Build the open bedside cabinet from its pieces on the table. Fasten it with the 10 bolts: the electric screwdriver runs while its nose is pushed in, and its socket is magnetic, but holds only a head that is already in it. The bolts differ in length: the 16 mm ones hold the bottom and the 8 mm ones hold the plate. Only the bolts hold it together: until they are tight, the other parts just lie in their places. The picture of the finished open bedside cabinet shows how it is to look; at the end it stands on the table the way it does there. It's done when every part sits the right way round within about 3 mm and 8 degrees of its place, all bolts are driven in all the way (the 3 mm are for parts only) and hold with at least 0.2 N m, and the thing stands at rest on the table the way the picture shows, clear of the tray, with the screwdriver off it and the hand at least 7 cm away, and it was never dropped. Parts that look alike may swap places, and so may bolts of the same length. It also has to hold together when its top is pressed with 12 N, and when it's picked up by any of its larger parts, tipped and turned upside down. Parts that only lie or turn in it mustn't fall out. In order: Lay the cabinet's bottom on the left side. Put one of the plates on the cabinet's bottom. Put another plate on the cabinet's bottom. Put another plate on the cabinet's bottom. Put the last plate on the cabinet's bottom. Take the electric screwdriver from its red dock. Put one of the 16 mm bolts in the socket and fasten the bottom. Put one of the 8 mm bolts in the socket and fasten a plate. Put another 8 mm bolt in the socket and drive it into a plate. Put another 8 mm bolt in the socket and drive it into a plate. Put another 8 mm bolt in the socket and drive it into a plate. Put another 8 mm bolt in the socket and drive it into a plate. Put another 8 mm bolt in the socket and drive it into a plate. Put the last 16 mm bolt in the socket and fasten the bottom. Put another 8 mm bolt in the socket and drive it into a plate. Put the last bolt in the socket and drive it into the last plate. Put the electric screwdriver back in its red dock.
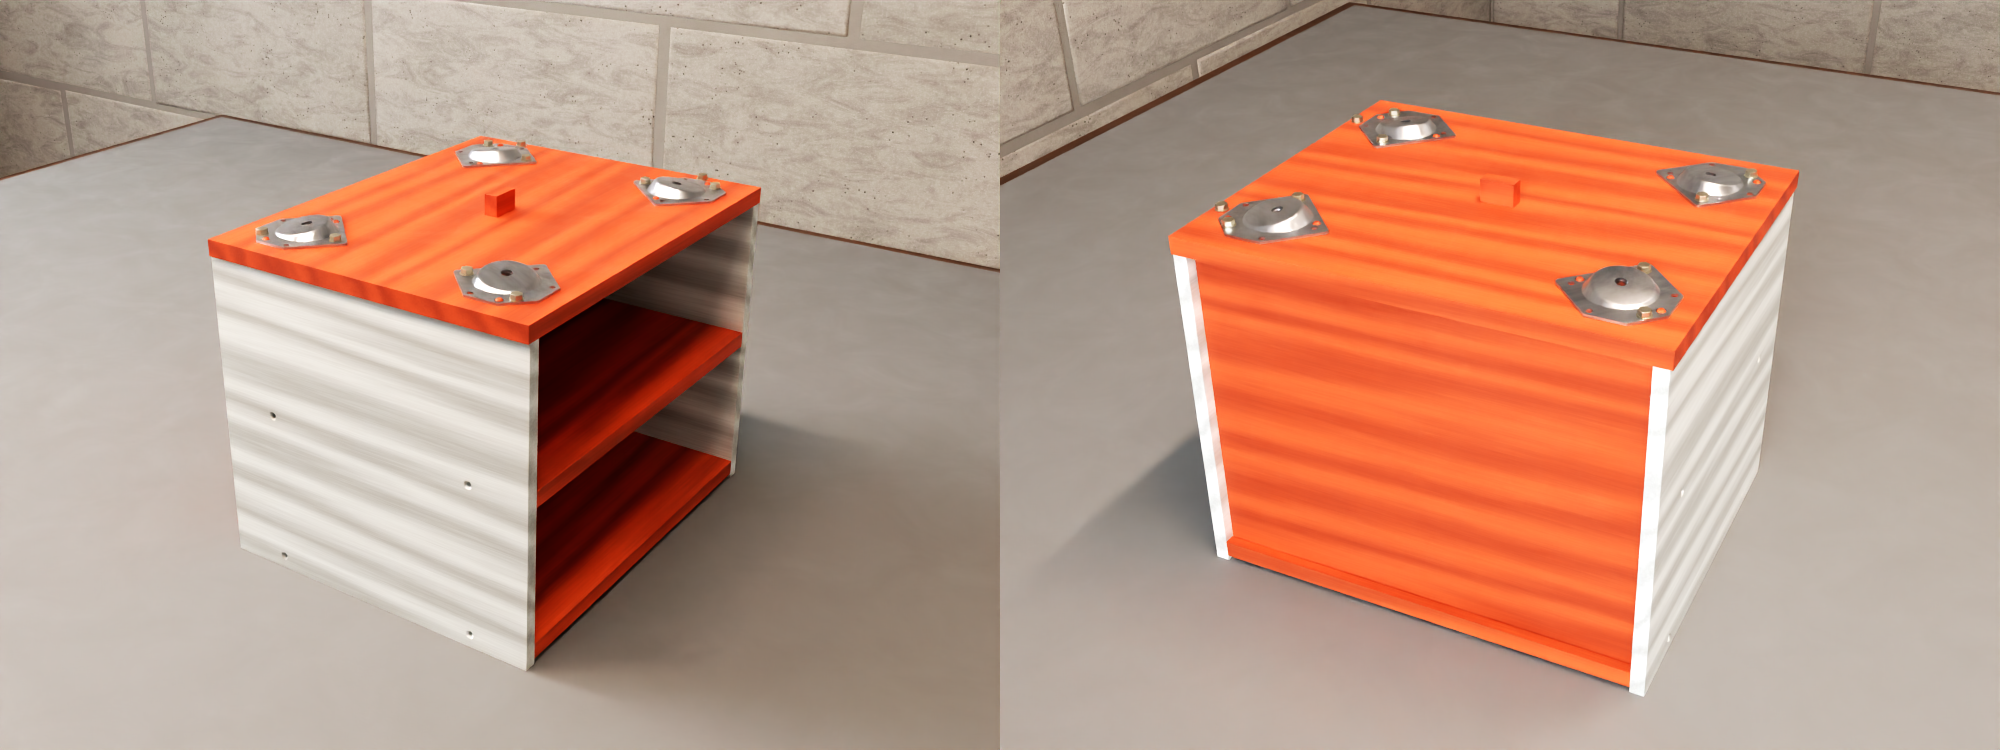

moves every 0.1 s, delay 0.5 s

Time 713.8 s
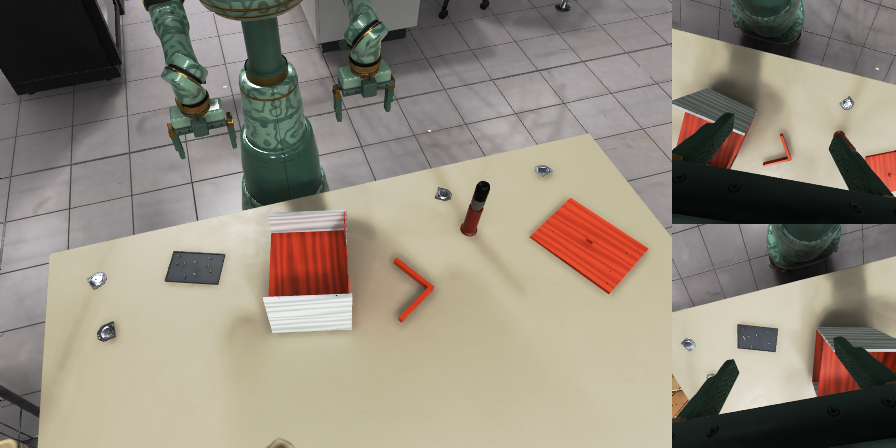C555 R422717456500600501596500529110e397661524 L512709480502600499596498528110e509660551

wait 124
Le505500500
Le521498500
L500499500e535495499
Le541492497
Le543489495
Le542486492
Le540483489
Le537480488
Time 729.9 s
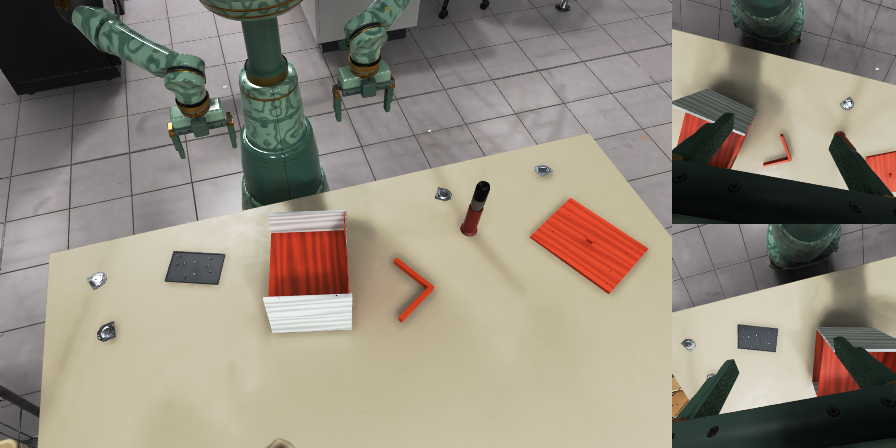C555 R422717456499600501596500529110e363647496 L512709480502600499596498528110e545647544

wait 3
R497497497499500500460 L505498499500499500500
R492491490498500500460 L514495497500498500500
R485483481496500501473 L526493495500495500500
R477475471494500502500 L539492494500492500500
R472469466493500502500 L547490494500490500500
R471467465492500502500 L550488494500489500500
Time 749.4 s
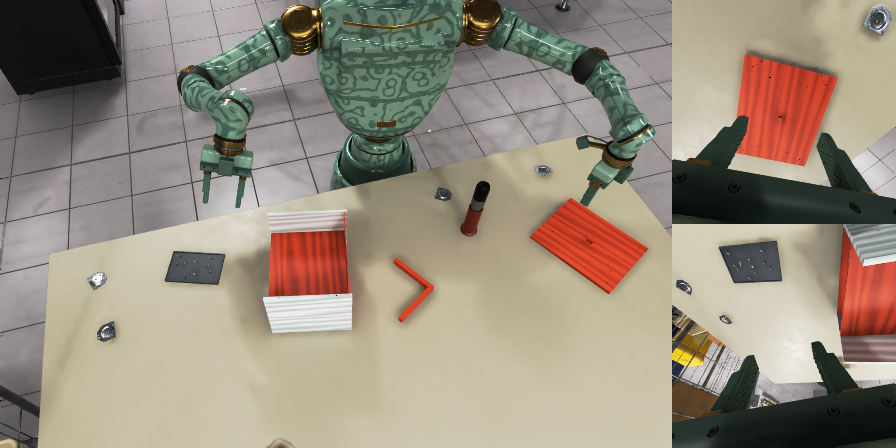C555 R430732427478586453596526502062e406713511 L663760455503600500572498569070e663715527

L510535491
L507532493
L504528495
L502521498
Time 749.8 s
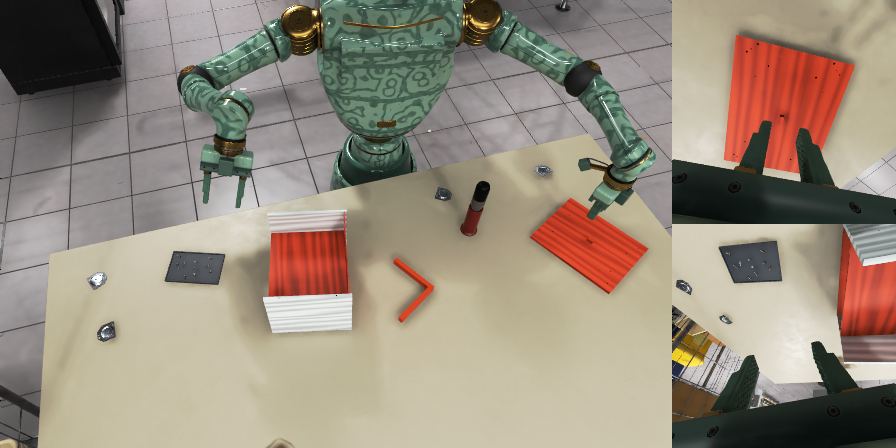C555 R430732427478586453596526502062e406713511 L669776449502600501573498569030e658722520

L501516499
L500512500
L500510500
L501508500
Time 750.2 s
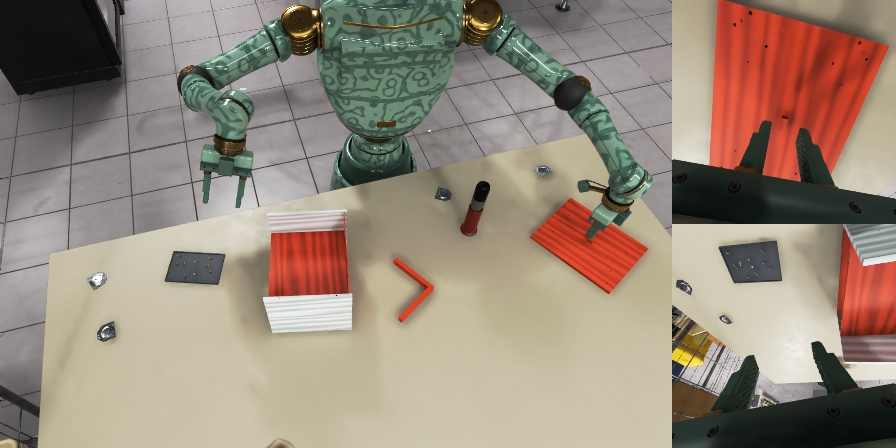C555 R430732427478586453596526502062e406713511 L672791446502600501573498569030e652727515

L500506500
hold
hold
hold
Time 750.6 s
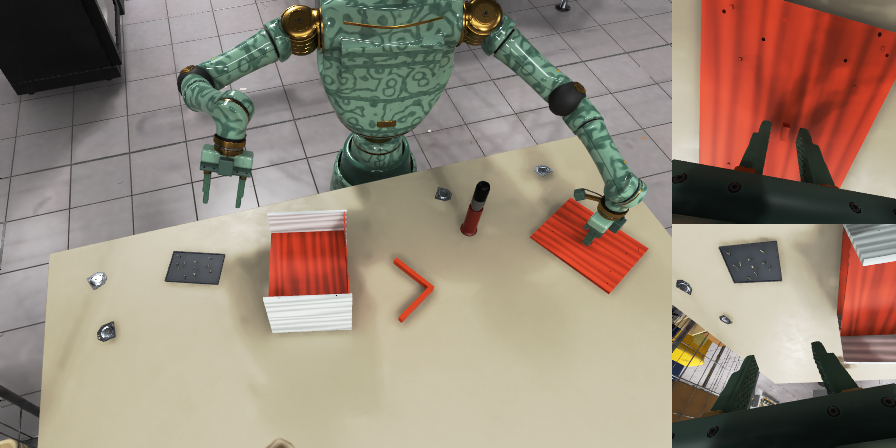C555 R430732427478586453596526502062e406713511 L672797446502600500573498569030e650730513

hold
L500500500
hold
hold
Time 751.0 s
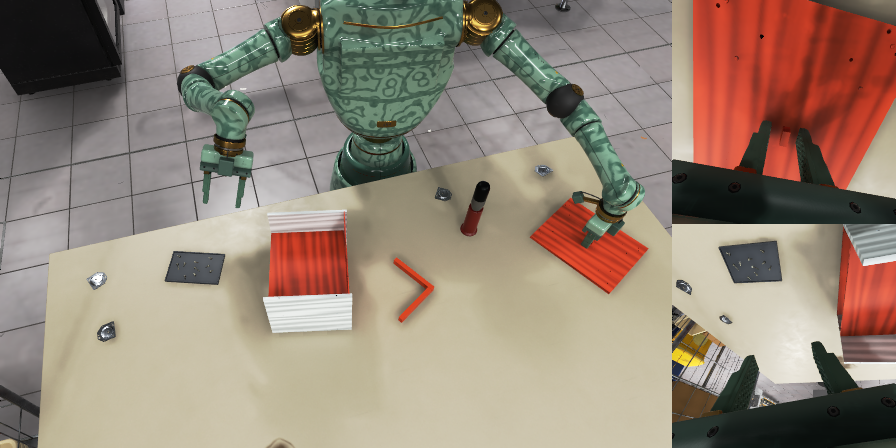C555 R430732427478586453596526502062e406713511 L672798446503600500573498569030e649730513

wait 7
L500499501500500500495
hold
L500500500500500500495
L500500500
L500499500500500500495
hold
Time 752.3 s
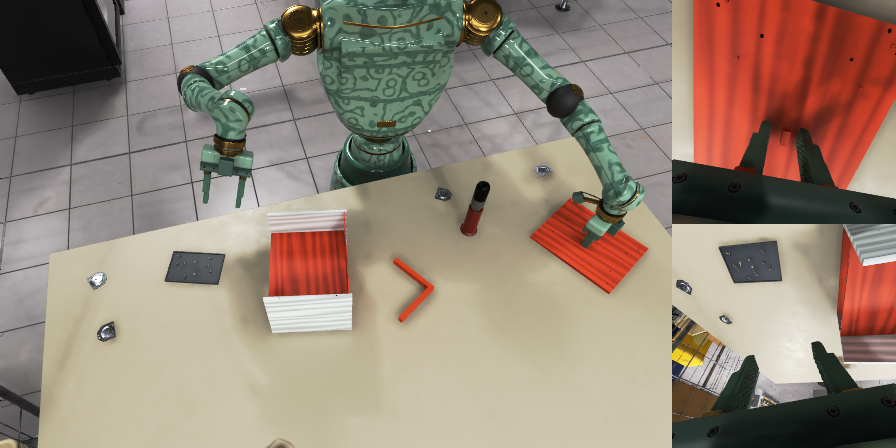C555 R430732427478586453596526502062e406713511 L672798446503600500573498569030e649730513

L500499501500500500495
hold
L500500500500500500497
hold
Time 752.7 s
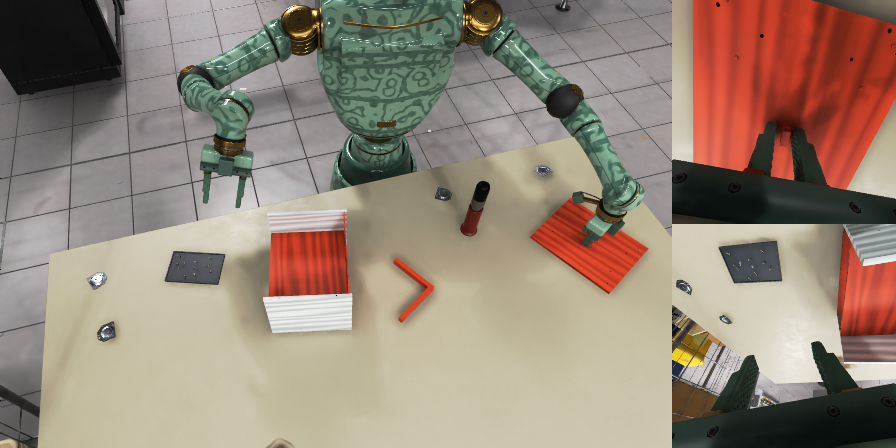C555 R430732427478586454596526502062e406713511 L672799446503600500573498569015e649730512

hold
hold
L500500500500500500497
L500500500500500500505
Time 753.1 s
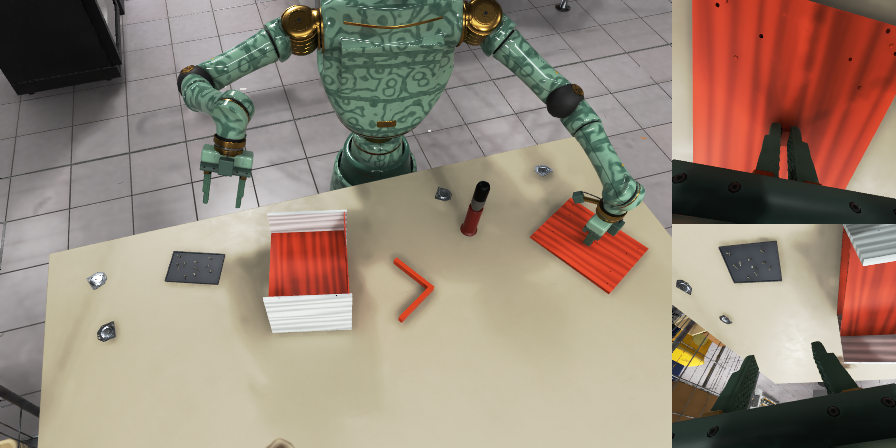C555 R430732427478586453596526502062e406713511 L672798446503600500573498569007e649730512

hold
hold
hold
hold
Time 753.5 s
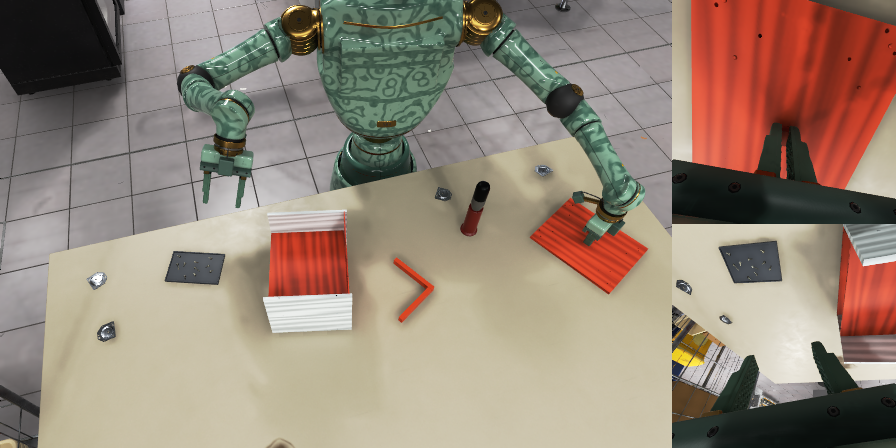C555 R430732427478586453596526502062e406713511 L672798446503600500573498569008e649730512

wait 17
R504499500501498500540 L500496500500500500490
R515499499503494501540 L500487500
R528498498507488501539 L499478501500502500500
R540496497511481501500 L496472503500508501500
R548494496513475501500 L494471504500515500500
R552494497513471501500 L493475505500522500500
R552494498513468500500 L493480507500526501500
R551493500512466498500 L492483507500528501500
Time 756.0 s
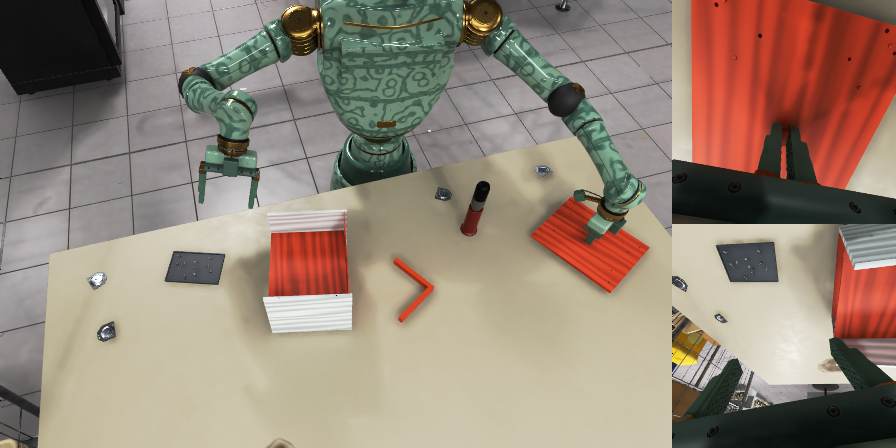C555 R436732427481588456596527513110e409713507 L672794446503600500573498568008e651729514

R549492500511466497500 L491484506500528500500
R549491499509466495500e532498475 L490484506500528500500
R549492498508466494500 L492485506500528500500
R550493497506465493500e533494480 L492487507501528500500
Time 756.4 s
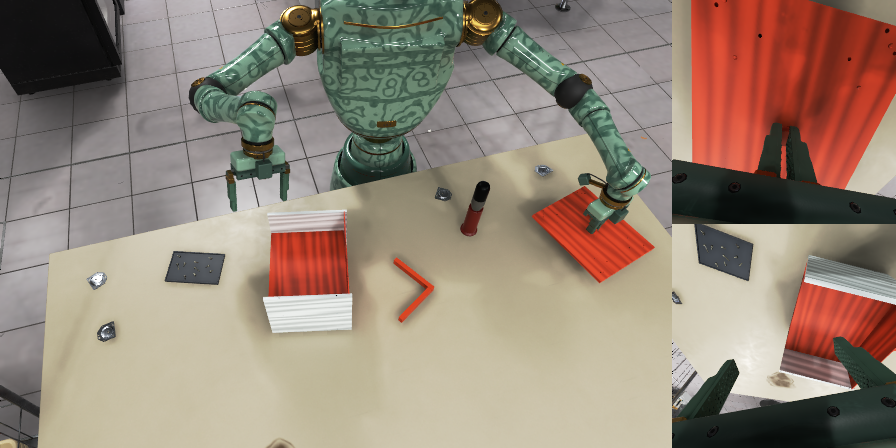C555 R458729425496595469580521556110e420710494 L669783448502600499590498543007e656726519

R550493497504466491500 L492487507501527500500
R551494498503467489500e536494483 L492487506500527500500
R553493498502468489500 L492487505500528500500
R553490498501471489500 L493488505500528500500
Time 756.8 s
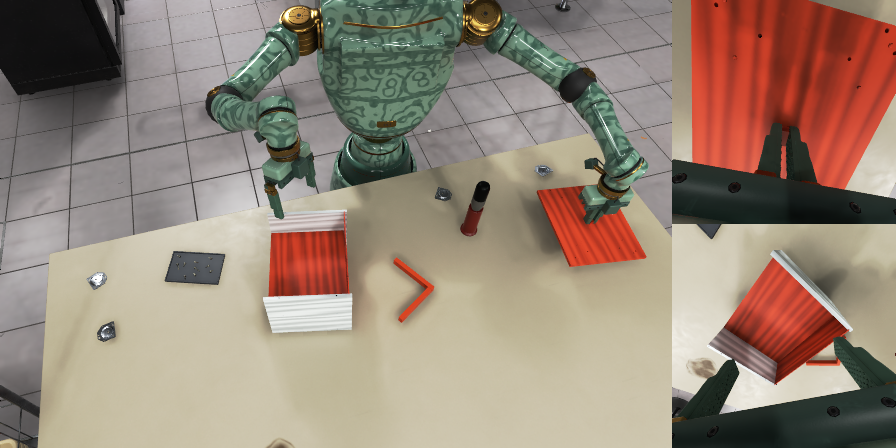C555 R480726425513598486543507590110e433708483 L666777451502600498600498502007e658725522

R546490498500476490500 L493489505500527500500
R535491498499483492500 L491488506500527501500
R522494499499491495500 L491488506500527500500
R509497500499497498500 L492489506500527500500
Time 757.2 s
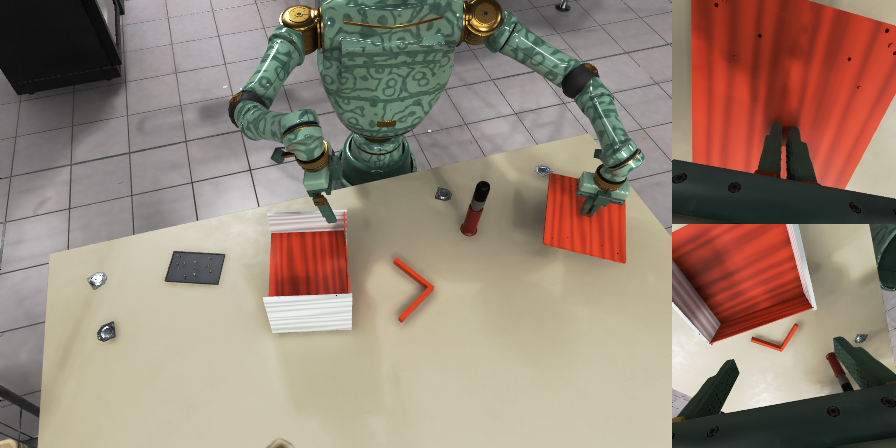C555 R503723424530595504493498600110e450705476 L663772454502600498592498461007e660723525

L493489505500527500500
L492489505500527500500
L493489505500527500500
L493489506500528500500
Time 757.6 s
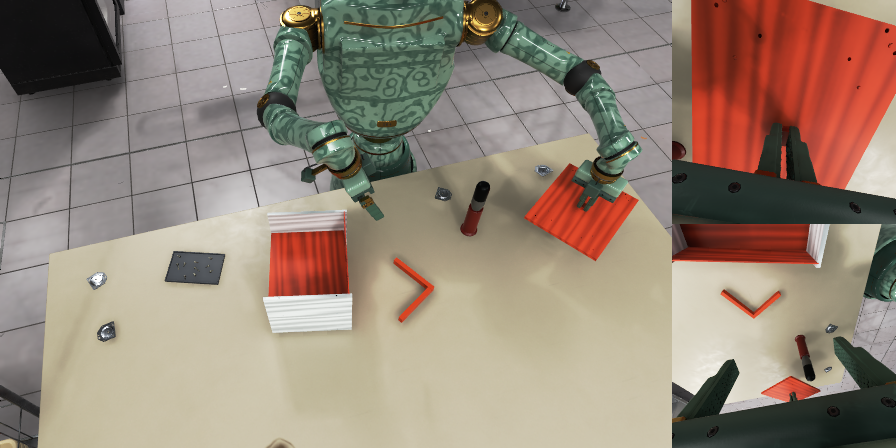C555 R519720424538591514466500594110e464702473 L660768456500600498568498427007e661722527

R500499501 L494489506500527500500
L492489505500527500500
L491489505500527500500
L491489505500527500500
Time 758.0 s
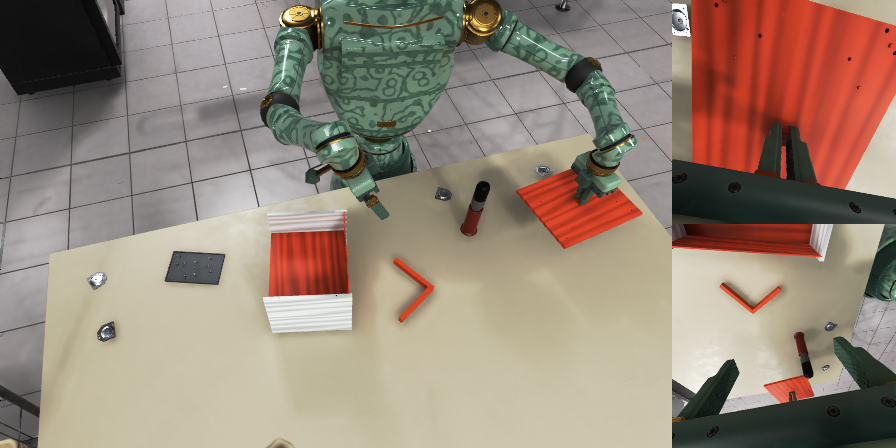C555 R519720424539591513466501594110e464702473 L657764458499600498532498405007e662721528

L492489506500527500500
L492489506500527500500
L492489505500527500500
L492488505500527500500
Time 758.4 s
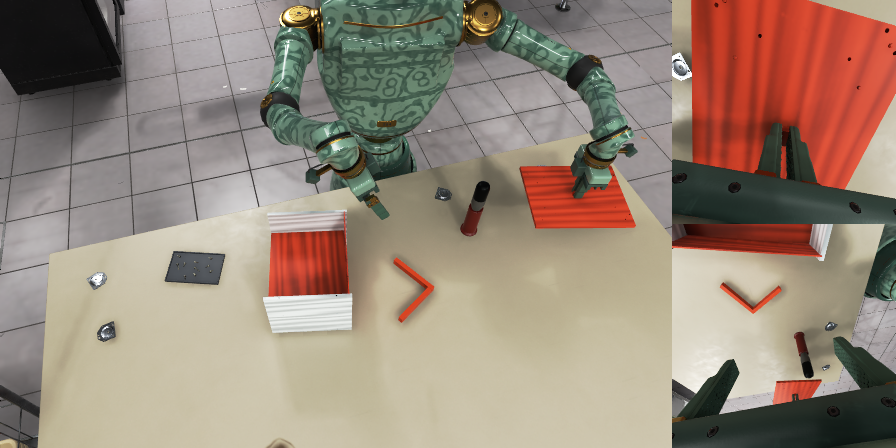C555 R520720424539591513466501594110e464702473 L654760459499600498490498400007e663721529

L491488505500527500500
L492487506500528500500
L492487506500528500500
L492487507500527500500
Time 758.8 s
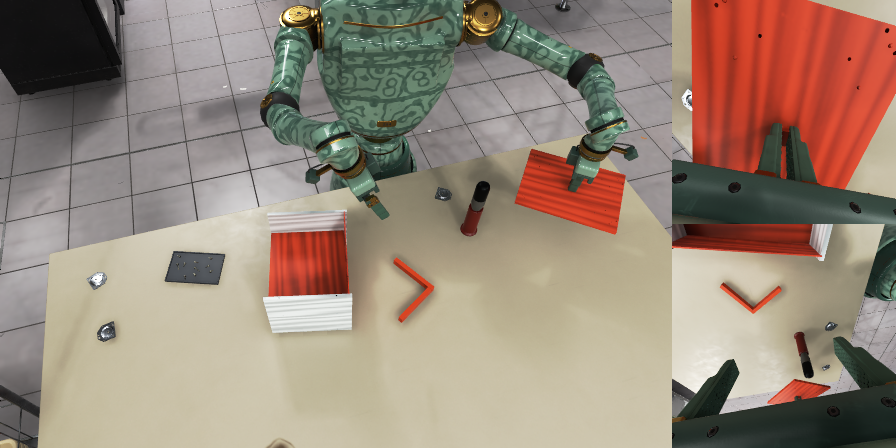C555 R520720424539591513466501594110e464702473 L651755461498600499451498413007e663720530

L492487507501527500500
L491487507501527500500e503491501
L490487506500527500500
L490486506500527501500e503489501
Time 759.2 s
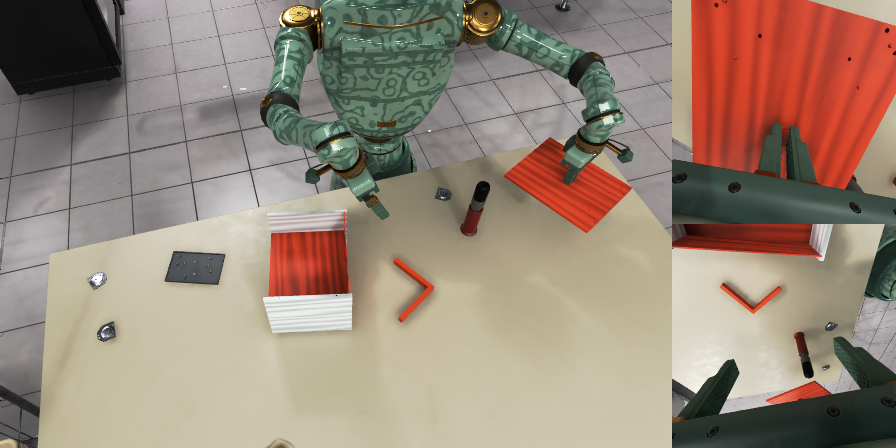C555 R520720424539591513466501594110e464702473 L647750463498600500419498441007e664719530

L490485507500527501500e503485502
L490484507500527500500e503485502
L490486507500523500500
L491489505500518500500e502491500
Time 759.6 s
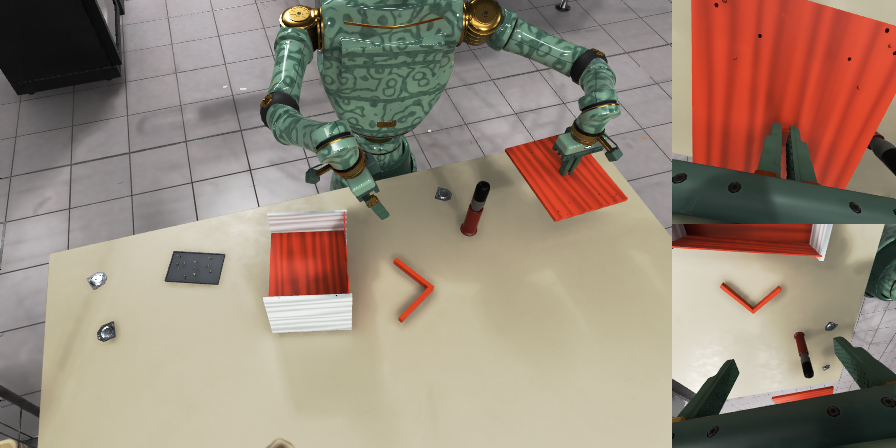C555 R520720424539591513466501594110e464702473 L643745465499600501402499479007e665716530

L494492503500512500500
L497496502500505500500
hold
hold
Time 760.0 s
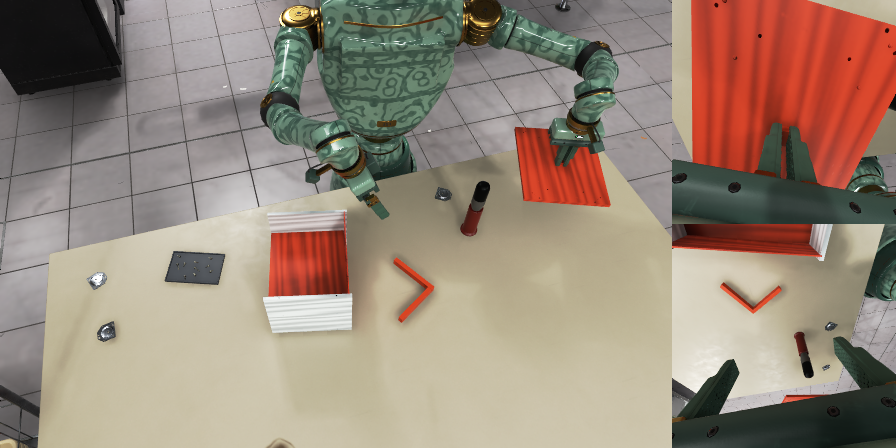C555 R520720424539591513466501594110e464702473 L639740467499600502402499518007e665711531

hold
hold
L500498501
B501494500
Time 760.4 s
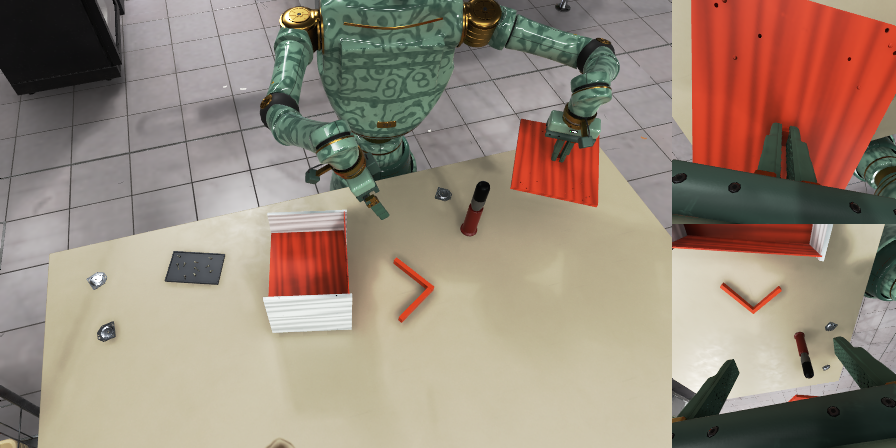C555 R520720424539591513466501594110e464702472 L637738468499600502404499529007e666709530

B503484500
B506473501
B509462501
B510454501
B512446502
B513440502
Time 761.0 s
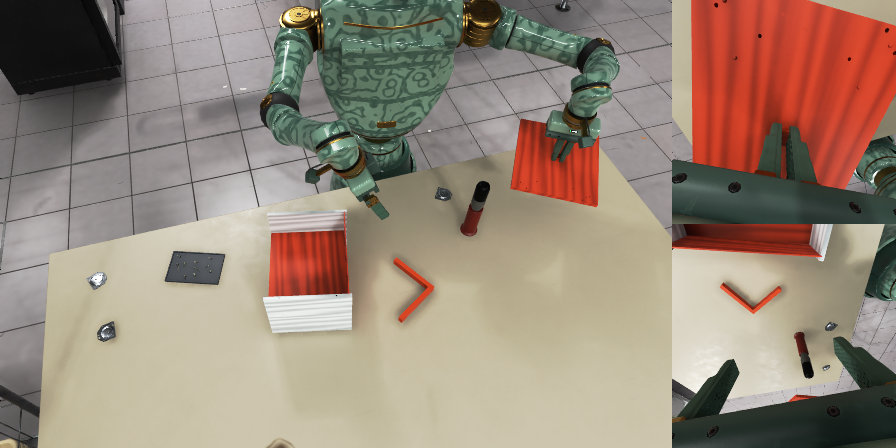C555 R519720423539591513466501594110e461702472 L636738468499600502404498528007e663709530

B514437501
B514434501
B514435502
B514438502
